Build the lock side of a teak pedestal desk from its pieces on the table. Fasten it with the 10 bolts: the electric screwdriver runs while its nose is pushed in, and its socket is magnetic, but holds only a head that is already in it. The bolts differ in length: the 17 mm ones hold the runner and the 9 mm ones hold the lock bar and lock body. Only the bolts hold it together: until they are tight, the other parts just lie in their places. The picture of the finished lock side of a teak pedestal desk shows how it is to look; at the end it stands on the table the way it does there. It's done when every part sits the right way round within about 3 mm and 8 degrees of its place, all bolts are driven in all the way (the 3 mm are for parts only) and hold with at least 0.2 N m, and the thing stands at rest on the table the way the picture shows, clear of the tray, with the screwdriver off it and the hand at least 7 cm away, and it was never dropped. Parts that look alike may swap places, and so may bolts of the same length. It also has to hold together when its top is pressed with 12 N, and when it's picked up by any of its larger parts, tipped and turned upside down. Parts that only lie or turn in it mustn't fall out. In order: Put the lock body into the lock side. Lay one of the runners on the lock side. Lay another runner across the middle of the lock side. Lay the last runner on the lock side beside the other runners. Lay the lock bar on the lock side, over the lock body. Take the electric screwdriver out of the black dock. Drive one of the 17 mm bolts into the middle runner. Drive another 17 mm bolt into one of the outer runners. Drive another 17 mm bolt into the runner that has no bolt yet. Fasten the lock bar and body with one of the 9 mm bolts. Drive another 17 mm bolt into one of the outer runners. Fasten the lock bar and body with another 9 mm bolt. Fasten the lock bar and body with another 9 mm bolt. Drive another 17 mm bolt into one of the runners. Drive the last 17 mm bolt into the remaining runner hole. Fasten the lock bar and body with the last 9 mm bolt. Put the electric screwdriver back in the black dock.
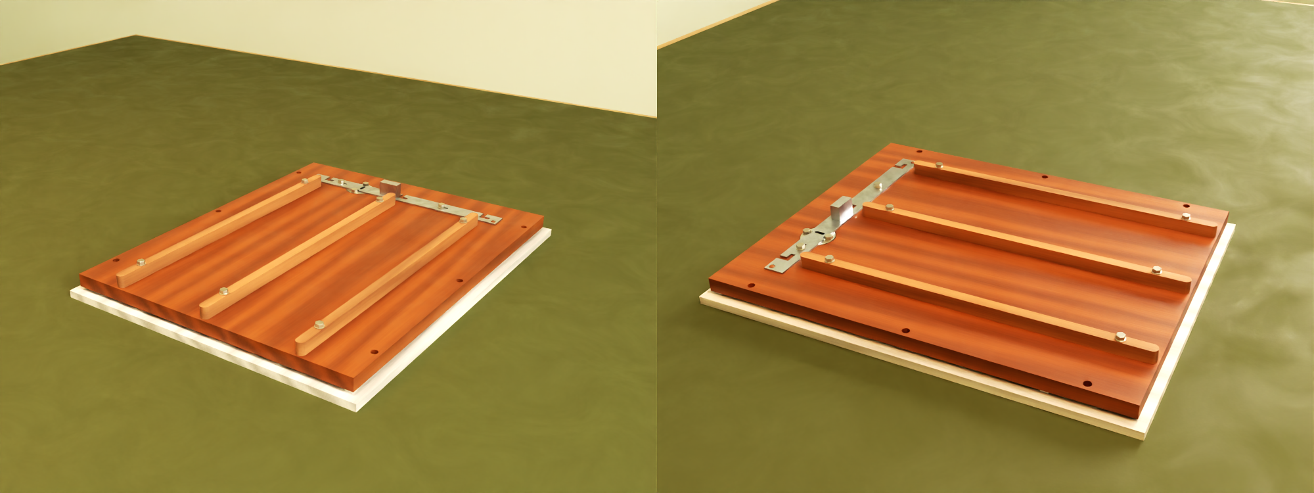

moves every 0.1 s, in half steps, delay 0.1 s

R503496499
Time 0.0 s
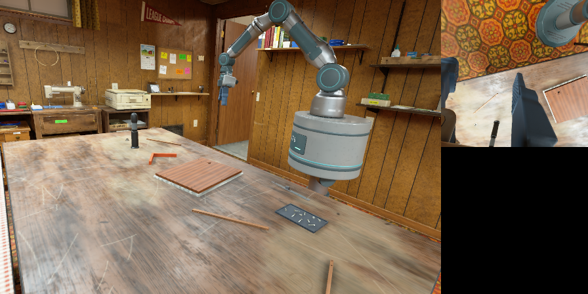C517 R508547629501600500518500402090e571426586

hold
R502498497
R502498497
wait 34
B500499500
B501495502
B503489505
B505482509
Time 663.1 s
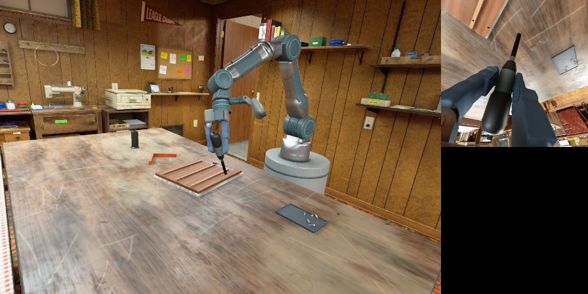C517 R511570455510593465595481477030e571471535

R583500447513506502500
R587496450512506503500
R592498453509506504500
R593504454509506504500
R595508455508506506500
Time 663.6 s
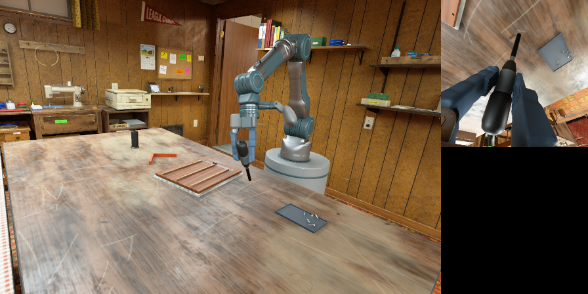C517 R533571442506597475594486470030e581470529

R597506459506504506500
R598504462503502507500
R594500460503502507500
R594498457501502506500
R597494459500502507500
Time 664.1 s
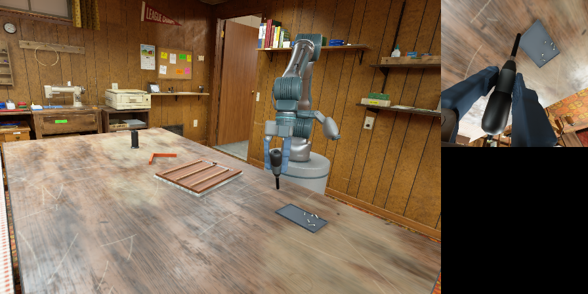C517 R557573430499598480594494466030e591470523

R592498463498500506500
R585506463499500504500
R570522467502500504500
R559534472503500502500
R543540483503500502500
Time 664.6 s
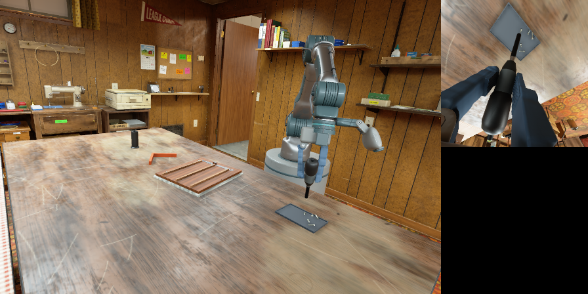C517 R579577420494598482594500465030e598473516

R526540491504502501500
R511538498504504501500
R503534502
R501526503
R499516504
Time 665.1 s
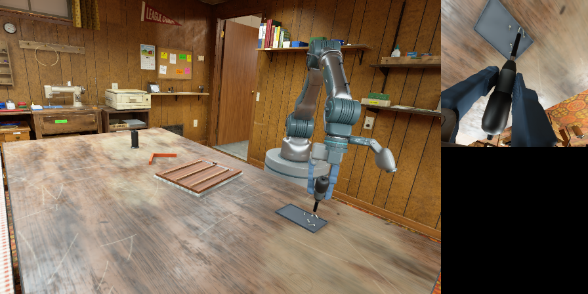C517 R584588417493599485593501463030e599477510

R499508504
hold
hold
hold
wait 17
R497494505499504502500
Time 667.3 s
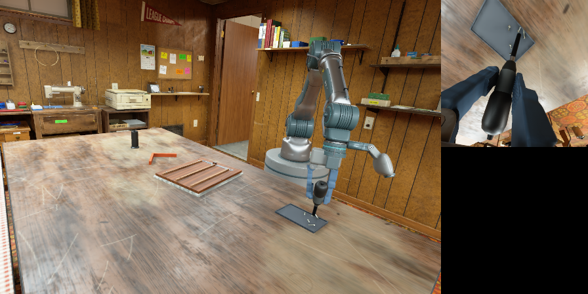C517 R583590418493599485593501463030e599477509

R493494507499510502500
R491494511499514502500
R491496511500514500500
R492498509500510500500
R497500505
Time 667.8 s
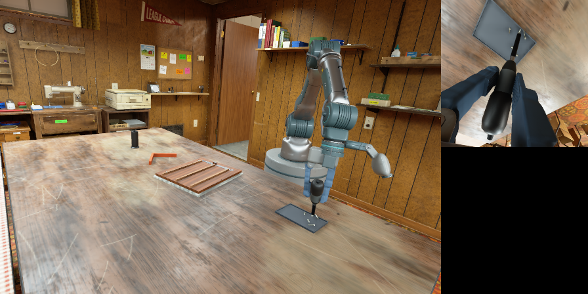C517 R581590419491599486589502454030e599477510

R501502506
hold
R501500506
hold
hold
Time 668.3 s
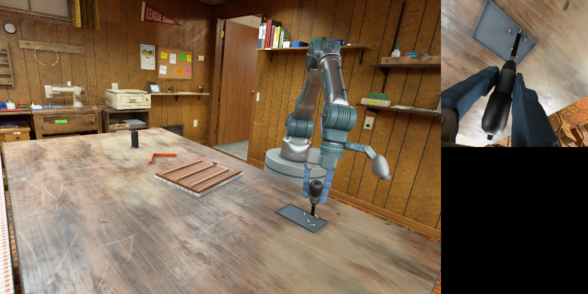C517 R581591420491599486589502454030e599477510

R501496503
R502498504
hold
R501498506
hold
R501496503
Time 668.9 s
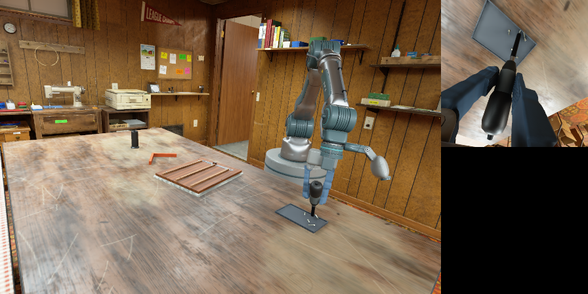C517 R582591420491598485589502454030e599477510

R501494503
hold
hold
hold
hold
hold
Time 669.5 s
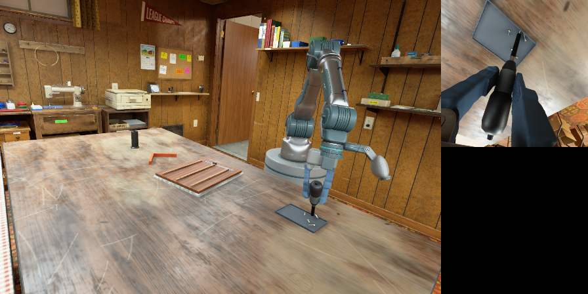C517 R582591420491599486589502454030e599477510

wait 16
R501498503
R498498503498502499500
R495498504500506500500
R492498504500510500500
R489498505500516500500
R484498506499520502500
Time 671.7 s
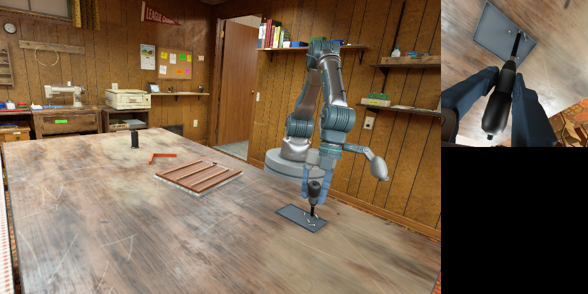C517 R580592420490599487585501448030e598477509

R479496506499524502500
R478496507499528502500
R478496507497528501500
R479496510497528501500
R481498511499528502500
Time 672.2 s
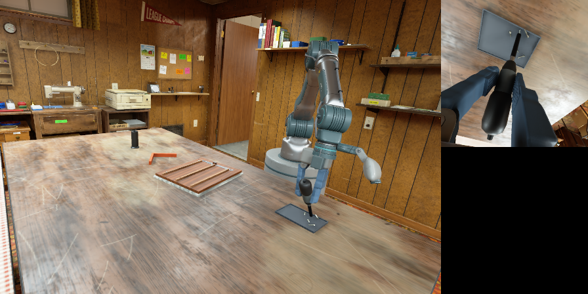C517 R574592422487599489569501427030e597478509

R483498515499528502500
R484496516499528502500
R487496513499524502500
R493498507
hold
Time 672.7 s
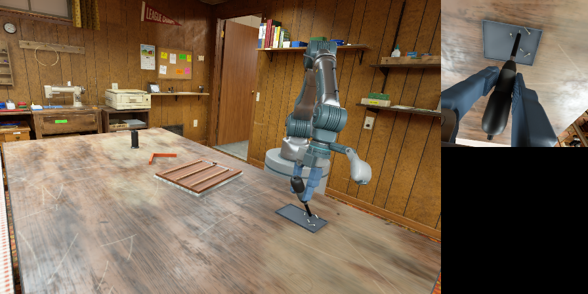C517 R571592424486599492554501416030e596478509

hold
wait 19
R499496502
R497498498503498499500
R494500494508498496500
R492502490512496493500
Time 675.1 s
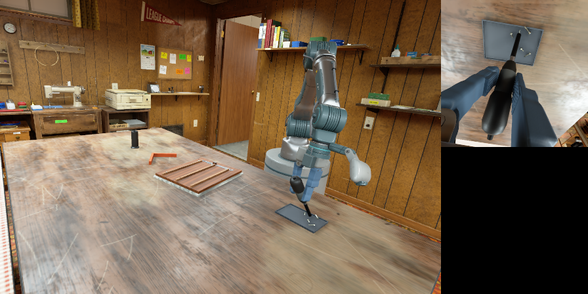C517 R571592423487599495555503417030e595479507

R494504491514496490500
R495506489512496489500
R495508489511496488500
R494508491512494486500
R496506492512494486500
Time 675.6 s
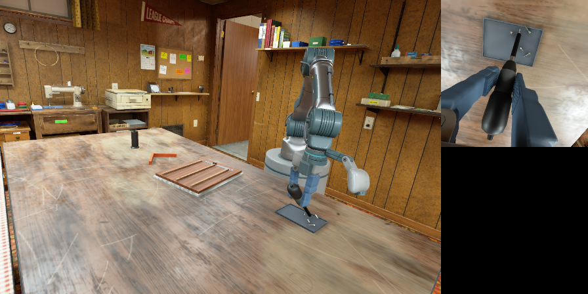C517 R569595420498600507560506420030e591486500

R496506492512494486500
R497508493510494485500
R494510494508494484500
R493510493508494484500
R494510494508494484500
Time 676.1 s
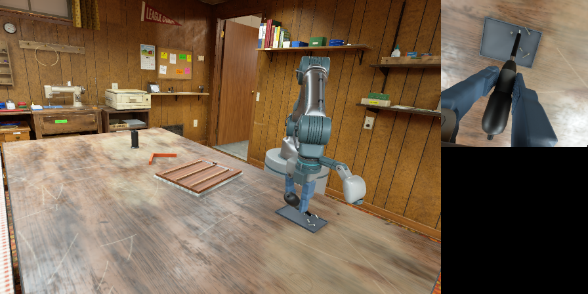C517 R568598418510598515564505424030e586495492

R496510495507494483500
R496506495506494484500
R497502498502496489500
R500498500501498496500
R501496503
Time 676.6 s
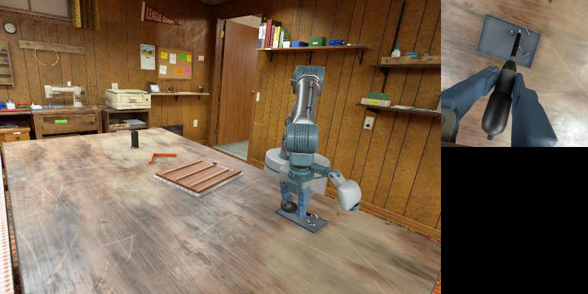C517 R567601416520596519568501427030e581502488

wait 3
R501496503
R502498504502500501500
R502500504
R502502504
hold
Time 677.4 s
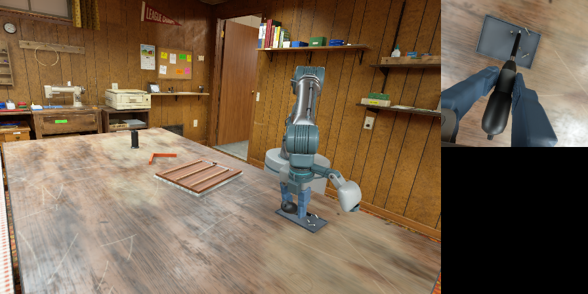C517 R567601417520596520568502427030e582503488

R502498504
R502498504
hold
R502498504
hold
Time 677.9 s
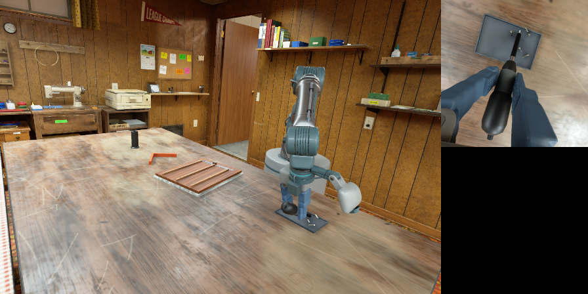C517 R568602417520596520568501427030e582503488

hold
R499494502
hold
hold
hold
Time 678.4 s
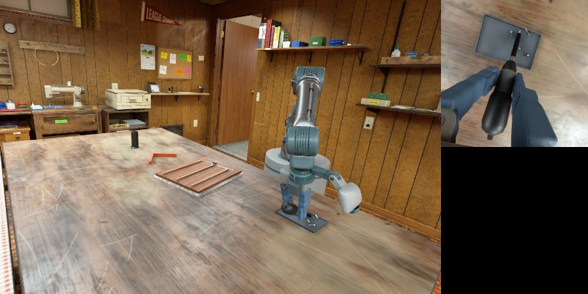C517 R568602417520596520568501427030e582503488

R501496503
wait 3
R501496503
R501496506
R503496507
R504496508
R506498506
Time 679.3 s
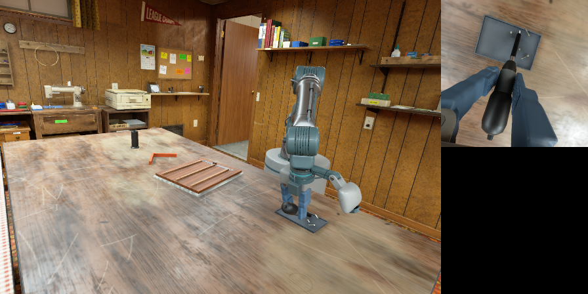C517 R568602417520596520568501427030e582502488

R504498505
R504496505
hold
hold
hold
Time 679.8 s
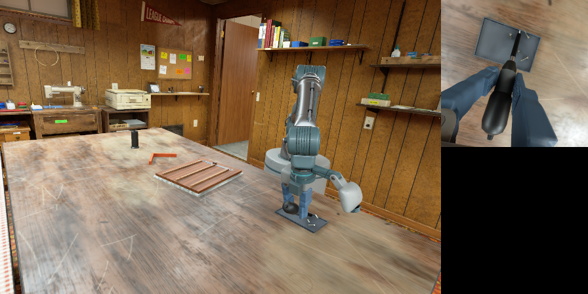C517 R569602418520596520568501427030e582501489

hold
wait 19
R499496504
hold
R497496505500502500500
hold
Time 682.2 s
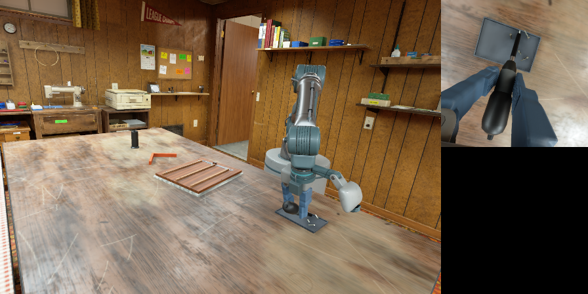C517 R569602418520596520568501426030e582501489

R498496506
R499496504
R498496506
hold
hold
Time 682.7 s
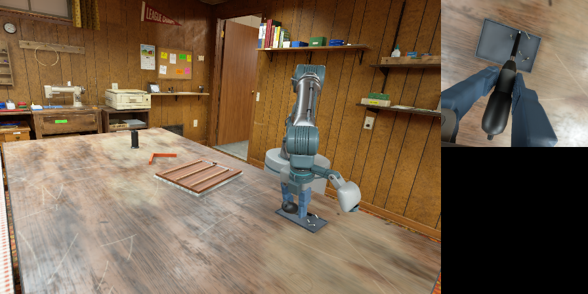C517 R569602419521596520567501426030e582501489

R499496502
hold
hold
hold
hold
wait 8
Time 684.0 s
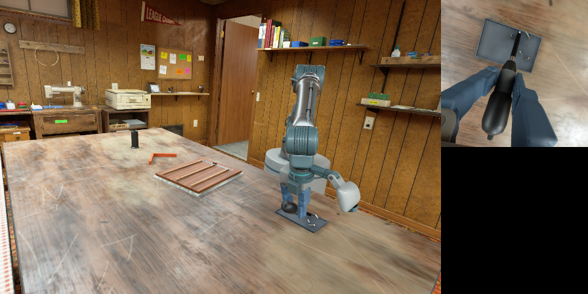C517 R569602419520596521567502426030e582501489

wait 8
R503498502
hold
hold
R501496503497502501500
hold
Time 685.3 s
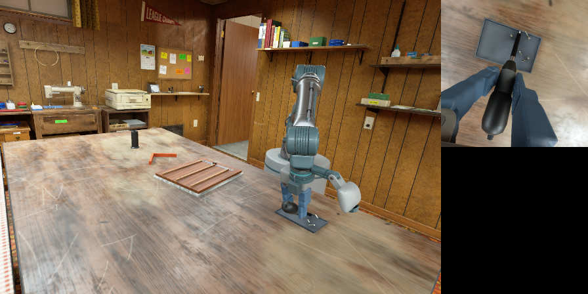C517 R569602419520596521567502426030e582501489

hold
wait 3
R501496503
hold
R501494503
hold
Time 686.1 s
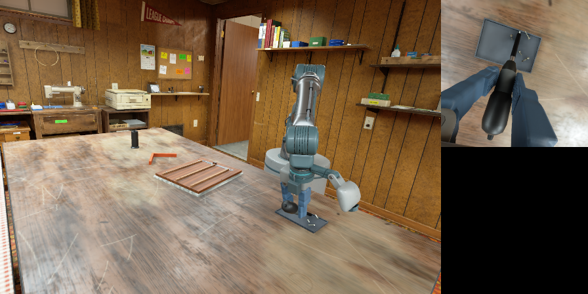C517 R569602419521596520567501426030e582501489

R501494503
R502494504
hold
R502492504
hold
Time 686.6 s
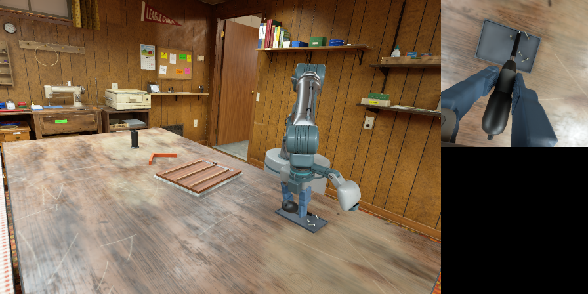C517 R569602419520596519567501426030e582500490

R501494506
R503494507
hold
hold
hold
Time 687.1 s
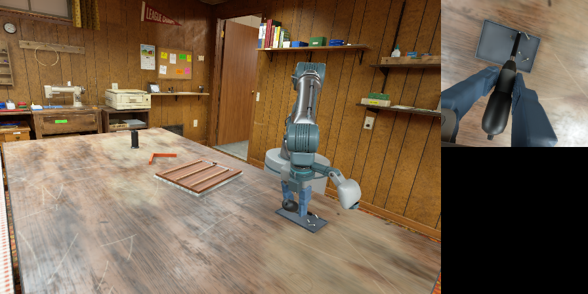C517 R569601419520596518567501426030e583499490

hold
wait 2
R501496503
R501494503
R496494502
R494494501
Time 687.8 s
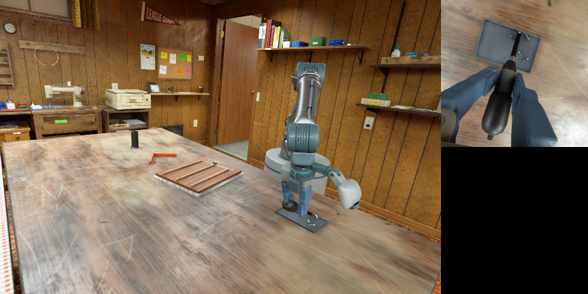C517 R569601419520596519567501426030e582499490

R492492497
R492490497
R491490499
R491490503
R491492503
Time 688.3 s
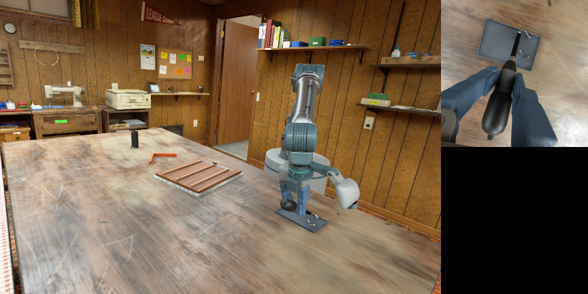C517 R567600418520596520567501426030e581500490

R491492503
hold
hold
hold
hold
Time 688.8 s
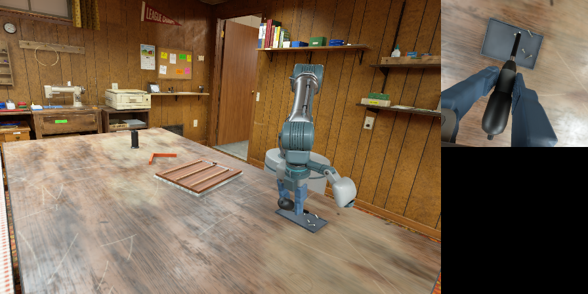C517 R566600419520596519567501426030e581501490

hold
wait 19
R501494503
R501480503
R499462504499502502500
R489446519500506507500
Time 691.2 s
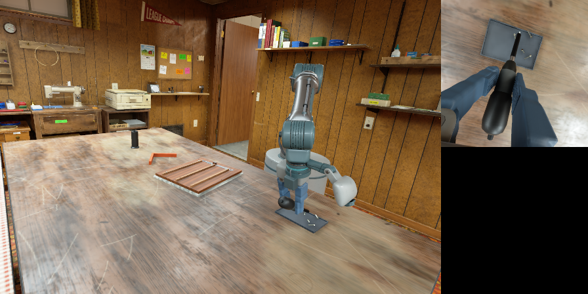C517 R566597419520596519566501425030e581499491

R479440539502514511500
R462446561506524513500
R446458577509530516500
R435472586514534519500
R432478587515536520500
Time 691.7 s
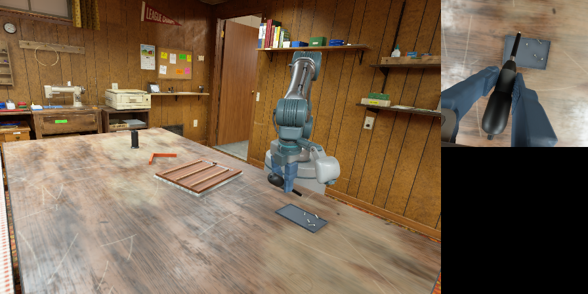C517 R553585436511597522545515412030e580487502

R432486587516538523500
R434488588515538524500
R437488590515538527500
R439484594514540529500
R443482596513540531500
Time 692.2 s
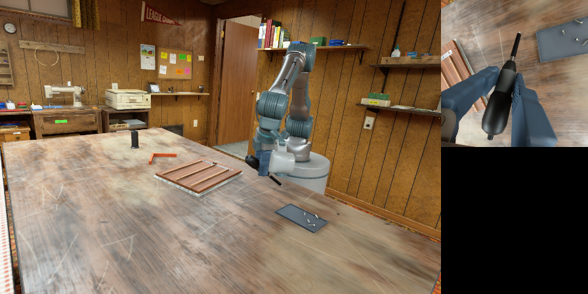C517 R539583456501595531512530405030e578480513

R446480599512540532500
R452476600511540534500
R457472601510542536500
R456470605509540537500
R457468608509540537500
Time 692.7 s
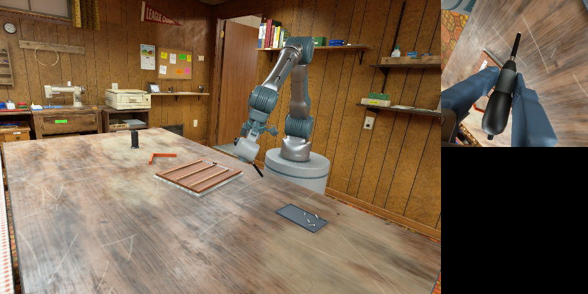C517 R526577484485590541464534413030e580472525

R458468609508540539500
R463470605507538541500
R467474603505538539500
R469476600503536538500
R470482595504534534500
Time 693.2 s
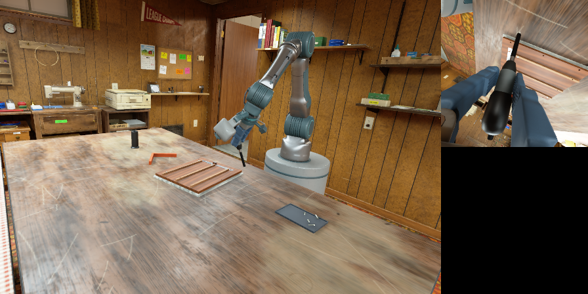C517 R517571510472581551428518433030e584466538

R472488589503530531500
R470494576504528527500
R470498567504524522500
R470502555503520517500
R473506547503518514500
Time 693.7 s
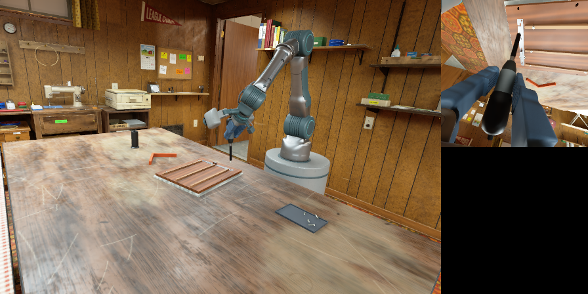C517 R510571526469575559414504449030e582464543

R479514534503514509500
R486522522506508506500
R493522510
R499516504
R502506501500500500500
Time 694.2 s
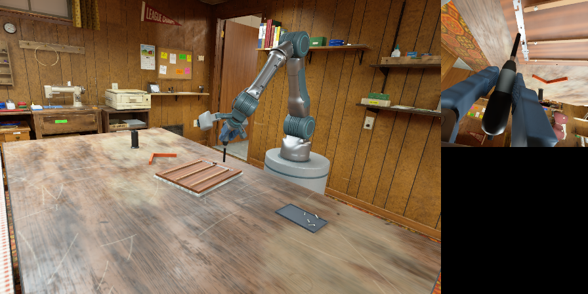C517 R506576532469571563411501455030e578466540

hold
hold
hold
hold
hold
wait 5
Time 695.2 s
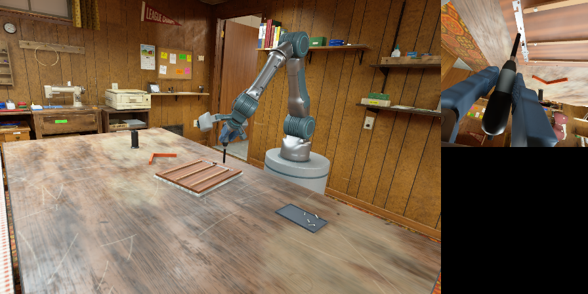C517 R506576531469571563411501455030e578467540

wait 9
R502498501
R502500501
R502500501
R502500501
R502500501
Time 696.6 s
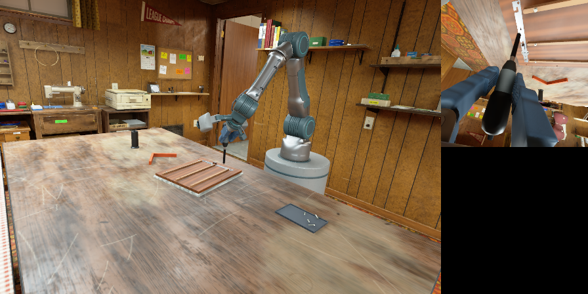C517 R506577532469571563411501455030e577467540

R501502503
R501502503
R501504503
R502504501
R503502502
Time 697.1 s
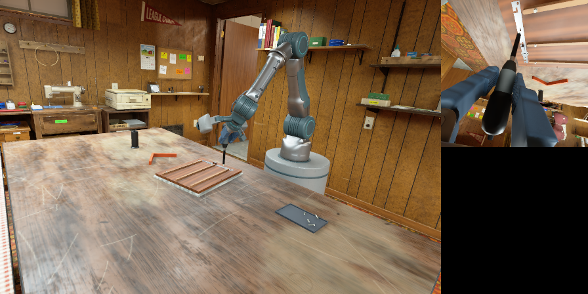C517 R506578532469571563411501455030e576467539

R504500501
R503500499
hold
R500500500
R502500501
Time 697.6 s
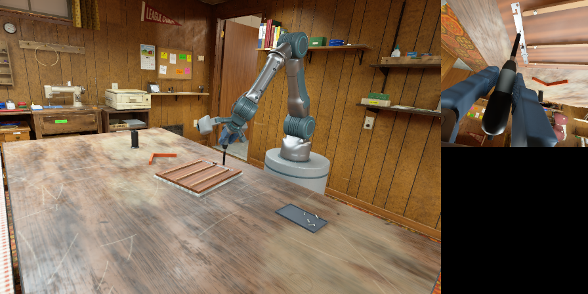C517 R506579532469571563411501455030e576468538

hold
R503500499
R503500499
R503502499
R500500500
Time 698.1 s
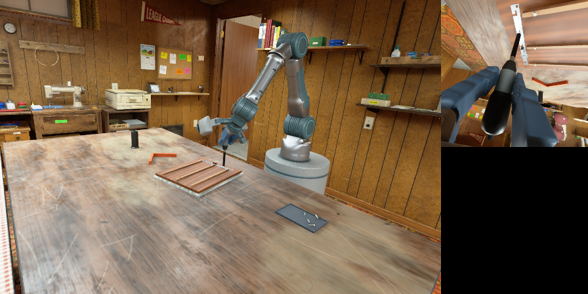C517 R506580531469571563411501455030e576468538

R500500500
R500500500
R502500501
R502496501
hold
hold
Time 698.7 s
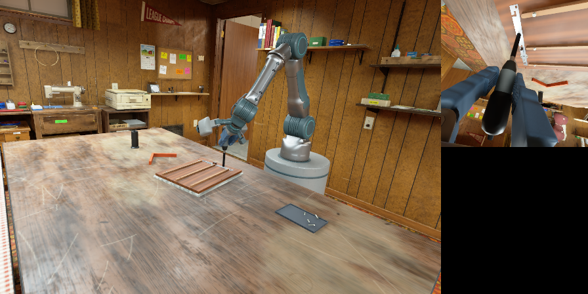C517 R506581531469571563411501455030e575468538

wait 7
R502500504
R502502504
R502504504
hold
hold
hold
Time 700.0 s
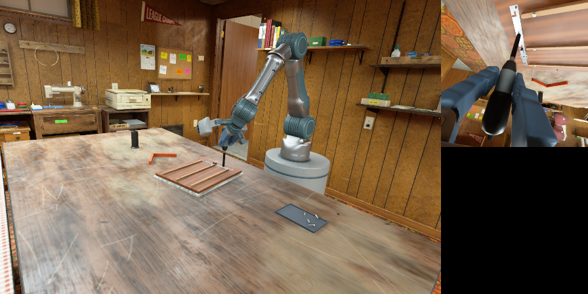C517 R506581532469572563411501455030e575468538

R503502502
hold
R505504503
R504504505
hold
R501502506
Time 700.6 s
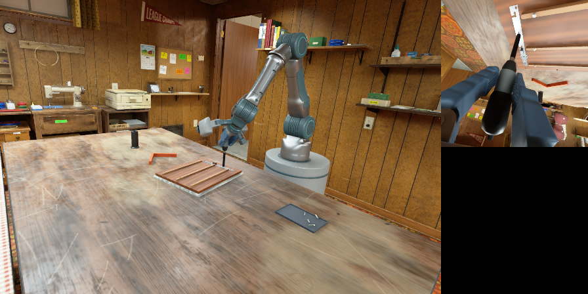C517 R506581532469572562411500455030e575468538

R499504504
hold
R501502503
R502502501
hold
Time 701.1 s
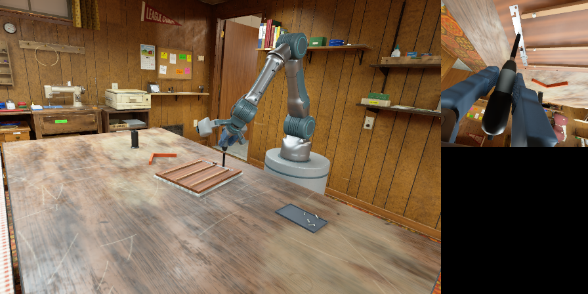C517 R506581532469572563411501455030e575468537

R503504502
hold
hold
R502504504
hold
